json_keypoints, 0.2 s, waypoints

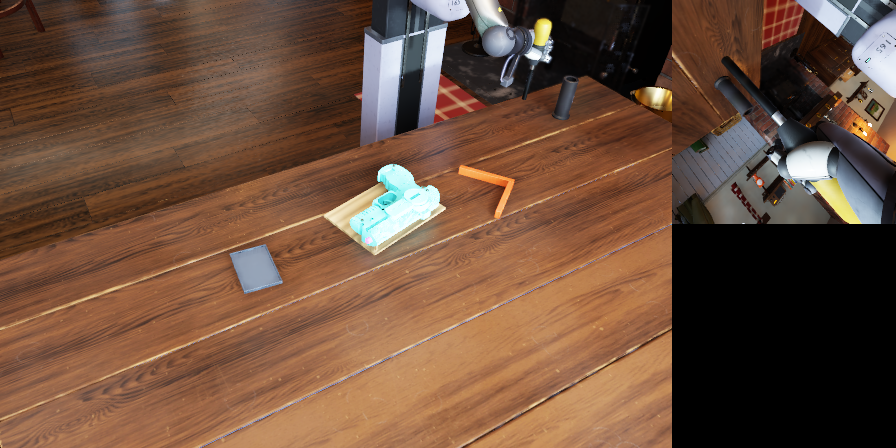R 503 -24 238, 54 81 -22, -84 51 -18, 0, tips 31 50 88, 16 28 67, 5 26 65, -7 22 61. Base. Camera 1376 -1166 884, -64 39 -67, 51 86 1
{"arm": {"points": [438.7, -121.2, 264.8, 511.7, -28.8, 239.8, 494.9, -18.6, 236.1], "thumb": [31.0, 50.2, 88.0], "index": [16.1, 27.7, 67.4], "middle": [4.5, 25.6, 65.1], "ring": [-6.8, 21.7, 61.1]}, "base": [0.0, 0.0, 0.000]}

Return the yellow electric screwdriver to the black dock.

{"arm": {"points": [438.7, -122.2, 265.6, 511.6, -29.8, 240.2, 494.8, -19.7, 236.5], "thumb": [29.2, 61.3, 81.8], "index": [16.2, 36.7, 41.4], "middle": [5.7, 35.7, 41.2], "ring": [-9.0, 36.9, 41.4]}, "base": [-4.3, 20.4, -0.001]}
